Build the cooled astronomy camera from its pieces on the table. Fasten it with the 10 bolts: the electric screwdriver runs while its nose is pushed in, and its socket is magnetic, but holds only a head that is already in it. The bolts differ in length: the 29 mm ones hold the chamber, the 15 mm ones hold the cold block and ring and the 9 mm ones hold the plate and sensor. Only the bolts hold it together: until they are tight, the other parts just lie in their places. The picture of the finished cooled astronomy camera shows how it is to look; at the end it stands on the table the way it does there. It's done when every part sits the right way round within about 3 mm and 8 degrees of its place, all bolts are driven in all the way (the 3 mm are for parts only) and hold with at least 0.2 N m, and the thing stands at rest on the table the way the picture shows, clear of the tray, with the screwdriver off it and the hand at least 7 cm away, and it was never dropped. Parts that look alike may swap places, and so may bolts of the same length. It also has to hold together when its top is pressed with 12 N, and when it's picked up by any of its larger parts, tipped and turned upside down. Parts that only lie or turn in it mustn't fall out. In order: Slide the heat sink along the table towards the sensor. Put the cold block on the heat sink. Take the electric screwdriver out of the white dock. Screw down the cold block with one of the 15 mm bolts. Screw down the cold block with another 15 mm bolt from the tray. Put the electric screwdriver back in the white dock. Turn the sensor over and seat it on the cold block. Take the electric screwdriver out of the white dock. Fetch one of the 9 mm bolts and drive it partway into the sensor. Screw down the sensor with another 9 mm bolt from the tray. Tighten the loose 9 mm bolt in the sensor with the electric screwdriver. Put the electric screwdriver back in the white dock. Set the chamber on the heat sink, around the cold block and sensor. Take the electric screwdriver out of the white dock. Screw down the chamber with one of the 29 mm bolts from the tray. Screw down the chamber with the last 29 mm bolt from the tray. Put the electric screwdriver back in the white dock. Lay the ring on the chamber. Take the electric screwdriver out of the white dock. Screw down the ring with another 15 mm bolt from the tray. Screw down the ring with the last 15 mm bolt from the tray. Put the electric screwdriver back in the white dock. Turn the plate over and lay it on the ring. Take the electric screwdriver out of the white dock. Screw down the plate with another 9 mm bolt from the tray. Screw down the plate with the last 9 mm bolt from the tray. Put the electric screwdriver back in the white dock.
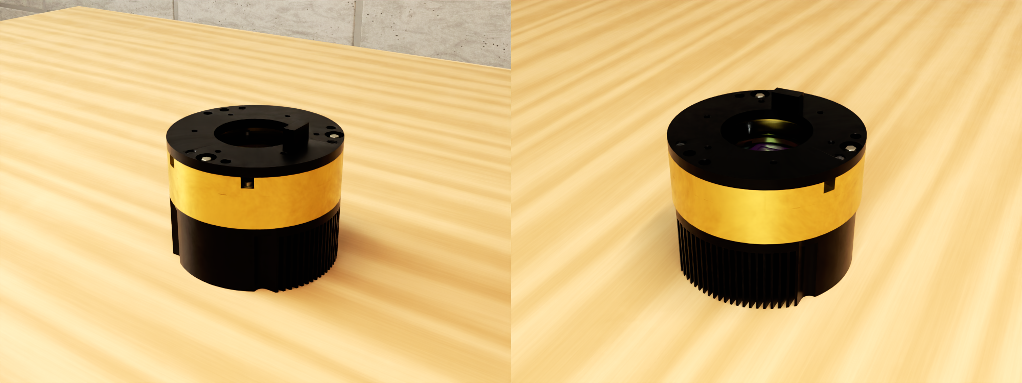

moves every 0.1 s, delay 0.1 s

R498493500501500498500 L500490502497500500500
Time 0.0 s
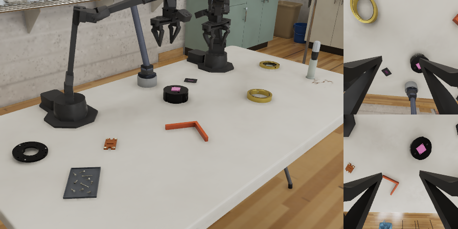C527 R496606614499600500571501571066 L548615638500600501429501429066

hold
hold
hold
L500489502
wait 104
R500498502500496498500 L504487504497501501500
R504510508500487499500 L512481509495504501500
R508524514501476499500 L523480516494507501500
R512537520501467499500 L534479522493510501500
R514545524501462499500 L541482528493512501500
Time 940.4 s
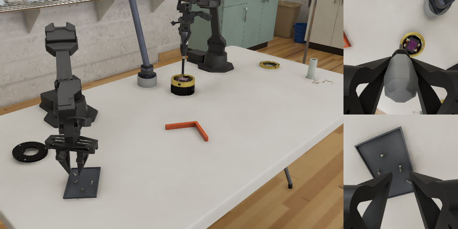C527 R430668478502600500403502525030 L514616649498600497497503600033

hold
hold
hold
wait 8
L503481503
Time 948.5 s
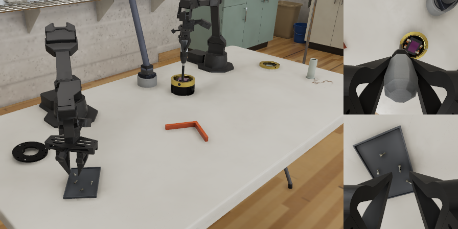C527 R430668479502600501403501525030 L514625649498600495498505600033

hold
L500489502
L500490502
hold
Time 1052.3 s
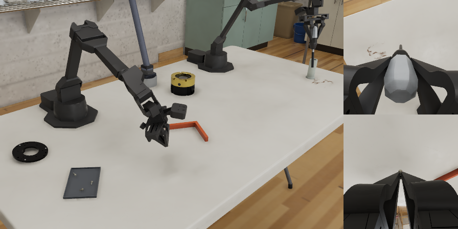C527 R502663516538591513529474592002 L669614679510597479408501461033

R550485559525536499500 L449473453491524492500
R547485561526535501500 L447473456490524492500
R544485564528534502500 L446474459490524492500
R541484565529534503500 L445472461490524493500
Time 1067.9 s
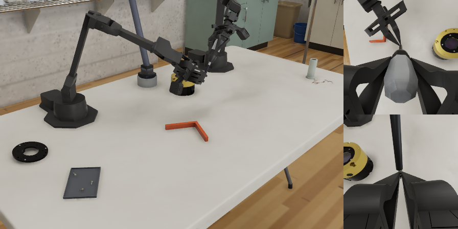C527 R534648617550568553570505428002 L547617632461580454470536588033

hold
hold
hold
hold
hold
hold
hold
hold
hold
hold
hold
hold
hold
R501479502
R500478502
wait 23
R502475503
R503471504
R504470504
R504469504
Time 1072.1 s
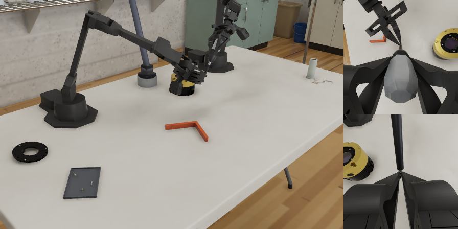C527 R534648617550568553569505428002 L547617632461580454470536588033

L498476502498492506500
L498476502504481512500
L498476501509471518500
L498476501511467521500
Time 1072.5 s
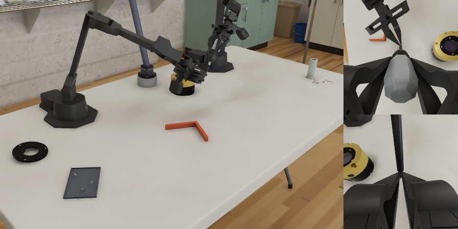C527 R534648617550569553569505428002 L547617632461580454461531587033

L498476501511466521500
L498476501511466521500
L497476501511466521500
L497477501511465521500
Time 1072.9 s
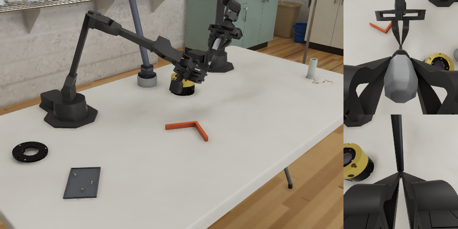C527 R534647617550569553569505428002 L547617632461580454427503568033

L498477501511465521500
L498477501511466521500
L498476501507475516500
L498476501501485510500
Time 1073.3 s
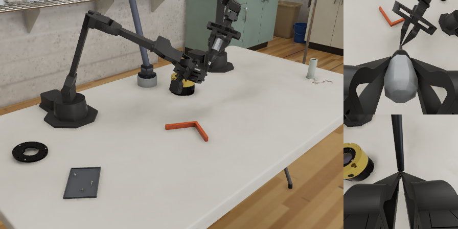C527 R534647617550569553569505428002 L547617632462580454409475532033

hold
L498477501495498502500
hold
hold
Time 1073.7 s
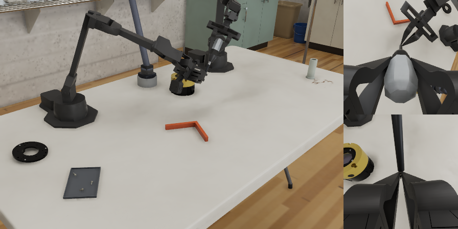C527 R534647617550569553569505428002 L547617632462580454408466518033

hold
hold
L498477501
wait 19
R503474502
R503477501
R503478500 L498478501492505498500
R503479500 L498478501487515492500
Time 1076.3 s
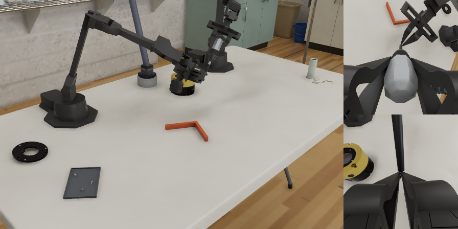C527 R534647617550569553570504428002 L547617632462580454408466518033

R503479500 L498478501482526486500
L498478501479532482500
L498478501478534480500
L498478501478534480500
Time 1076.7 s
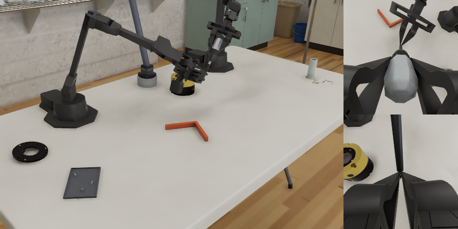C527 R534647617550568553570504428002 L547617632461580454413485547033

L498478501477535480500
L498478501477535480500
L498478501477535480500
L498478501478534480500
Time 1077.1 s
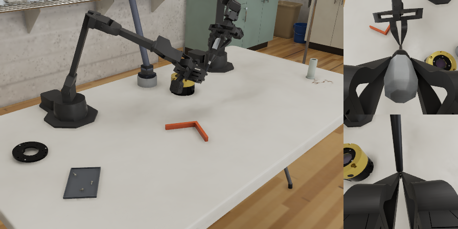C527 R534647617550568553570504428002 L547616632461580454439515577033

L499478502480529483500
L499478502485519489500
hold
hold
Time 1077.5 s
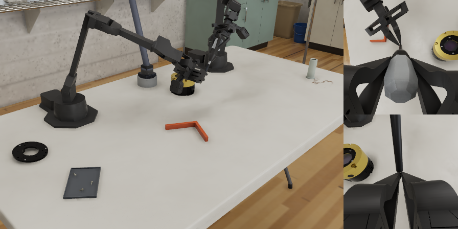C527 R534647617550568553570504428002 L547616632461580454468535588033

L499478502494501500500
hold
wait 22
R501477502
R500473503 L499479501495500501500
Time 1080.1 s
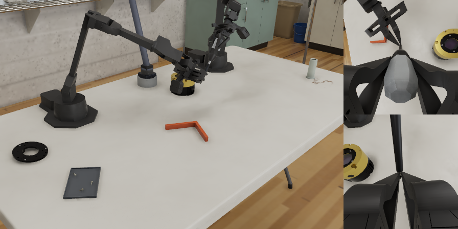C527 R535647617551568553570504428002 L547616632461580454470536588033

R500471503 L499479501499491506500
L498479501505481512500
L498479501509471518500
L498480501511467520500
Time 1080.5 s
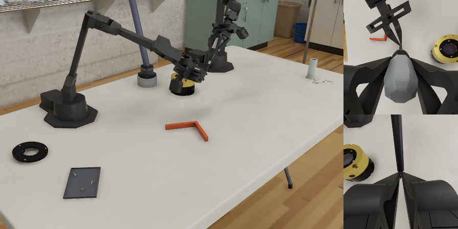C527 R534646617550569553569505428002 L547616632461580454457528586033

L498480501512466521500
L498480501512466521500
L498480501512466522500
L498480500512465522500
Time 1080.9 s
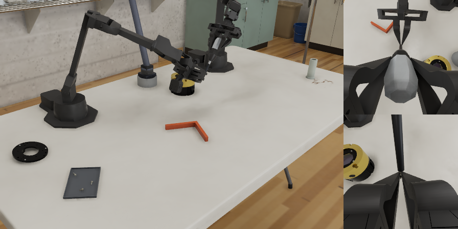C527 R534646617550569553569505428002 L547616632461580454423500564033

L498480500512465522500
L499480500512466521500
L499480500507474516500
hold
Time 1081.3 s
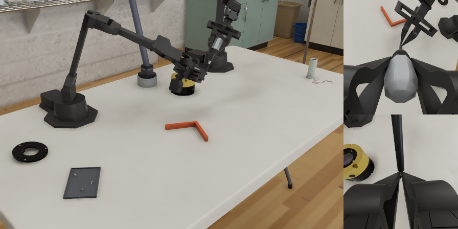C527 R534646617550569553569505428002 L547616632461580454408472528033

L499480500498494504500
hold
hold
hold
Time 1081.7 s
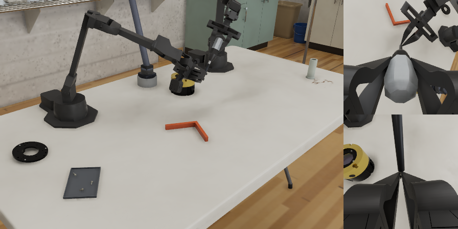C527 R534646617550569553569505428002 L547616632461580454408466518033

hold
hold
hold
hold
hold
L498481500
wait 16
R502474502
R503477500
R504478499 L498482501493505498500
L498482501488515491500
L498482501483525485500
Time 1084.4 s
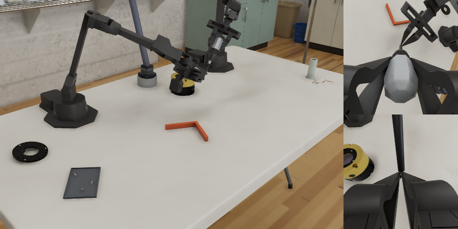C527 R534646617550569553570504428002 L547616632461580454408467519033

R503479500 L498482501479532481500
L498482502478534480500
L498482502478535480500
L498482502478534480500
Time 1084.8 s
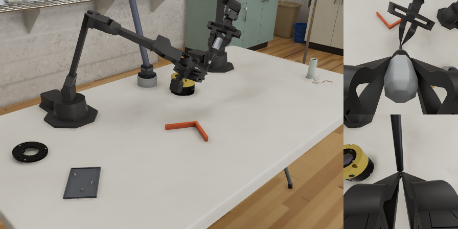C527 R534646617551568553569504428002 L547616632462580453415489552033

L498482502478534480500
L498482502478534480500
L498481502478535480500
L498481502481530483500
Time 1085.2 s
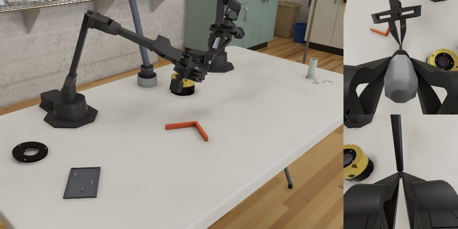C527 R534646616551568553569504428002 L547616632462580453443519580033

L498481502486519490500
hold
hold
hold
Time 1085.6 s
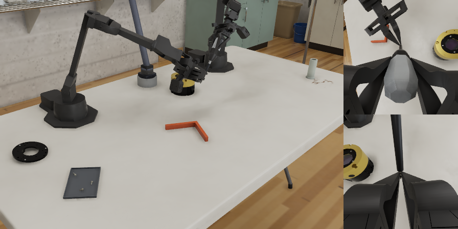C527 R534646616551568553569504428002 L547616632462580453469537588033

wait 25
R503484501
R505488500
R506490500 L497481502499493505500
L497481502505482512500
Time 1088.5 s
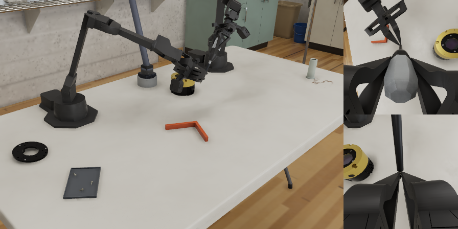C527 R534646616551568553570503428002 L547616632461579453470537588033

L496481503510472518500
L496481503512468521500
L496481503512467521500
L496481503512466522500
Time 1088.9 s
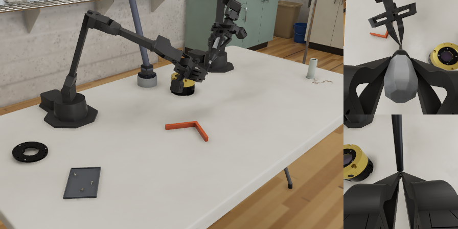C527 R535646616551567553570503429002 L548616632462580453443520580033

L496481502513466522500
L496481502513466522500
L496481502513466522500
L496481502512466521500
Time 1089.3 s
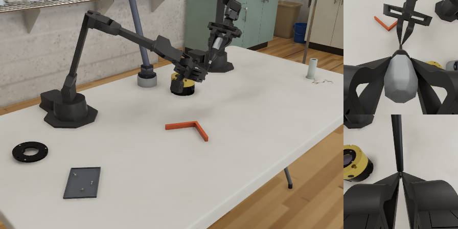C527 R535646616551567553570503429002 L548616632462580453415490552033

R504491499 L496481502508474517500
L496481502503485510500
hold
hold
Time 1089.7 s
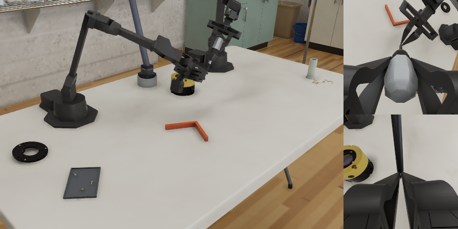C527 R535645617551567554570503429002 L547616632462580453408468520033

hold
hold
hold
hold
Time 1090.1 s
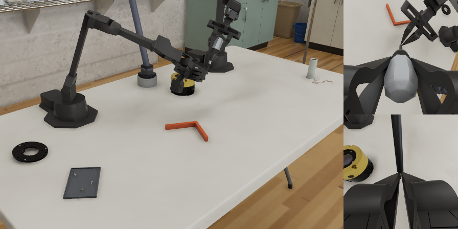C527 R535645617551567554570503429001 L547616632462580453408467518033

hold
hold
hold
hold
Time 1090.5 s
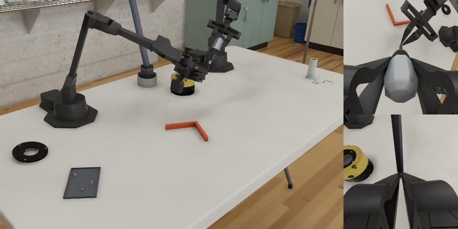C527 R535645617551567554570503429001 L547616632462580453408467518033

hold
hold
hold
hold
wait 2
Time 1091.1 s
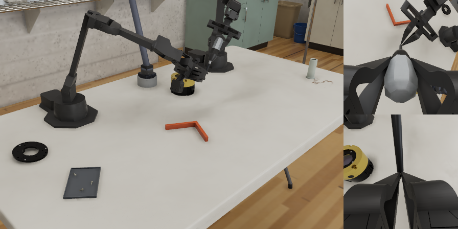C527 R535645617551567554570503429001 L547616632462580453408467518033

hold
hold
hold
hold
hold
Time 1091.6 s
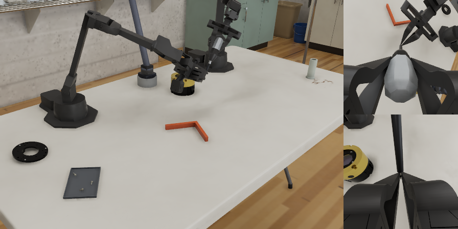C527 R535645617551567554570503429001 L547616632462580453408467518033

hold
hold
hold
hold
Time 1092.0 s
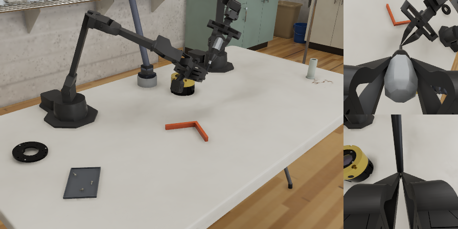C527 R535645617551567554570503429002 L547616632462580453408467518033

R503488500
R503483502
R503482502 L497481502494504499500
L496481502492508497500
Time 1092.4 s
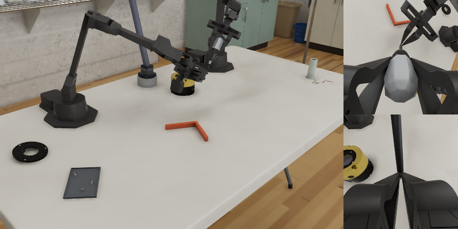C527 R535645617551567553570504428001 L547616632462580453407467518033

R503485500 L496481502491508496500
R504490497500500496515
R503492496 L496482502494503500500
R503493496501500497500 L497482502
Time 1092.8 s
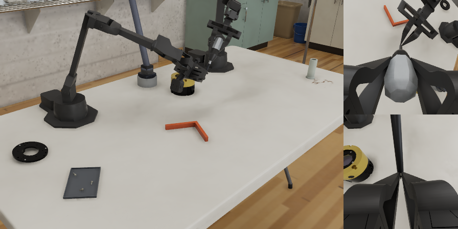C527 R535645617551568553570504428006 L547616632462580453408471526033

hold
R501495498
hold
L498482502
hold
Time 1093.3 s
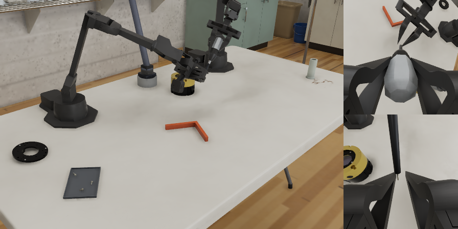C527 R536645616552566554570502429017 L547616632461580453408472527033

hold
hold
hold
hold
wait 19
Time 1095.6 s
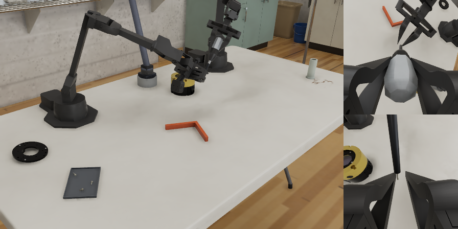C527 R535645616552566554570503429017 L547616632461580453408471527033

hold
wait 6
R500494499
R498485496500501498500 L498480502495500500500
R493473491500501497513 L497476502494501500500
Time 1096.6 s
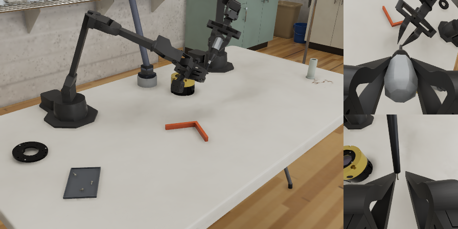C527 R535645616552566554570503429017 L547616632461580453408471527033

R489466482500502497500 L496473503493501500500
R486461471500503497500 L494471504493503499500
R487467458499507499500 L488471507493507497500
R489479445499510502500 L480472512494512494500
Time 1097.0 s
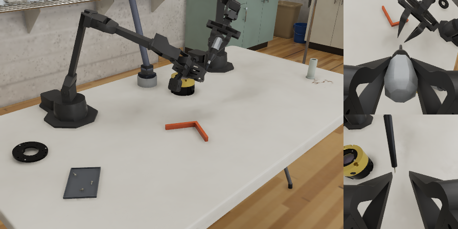C527 R533642611552567552568504427030 L546615632461580454408472529033

R490493435499513505500 L469474520495519490500
R489504429499515509500 L461476527496525487500
R486508427499517510500 L457476533496530485500
R482509428499518510500 L457476536497532484500
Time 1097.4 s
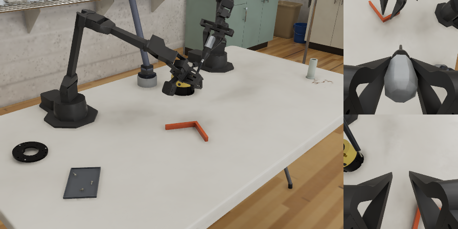C527 R530643591552573545557509418030 L538616637462585463413482547033

R479509429499518510500 L458476541497534483500
R476508430499518510500 L459476546497536482500
R472506431499519510500 L462476549497537482500
R469506431499519510500 L467473551497538482500
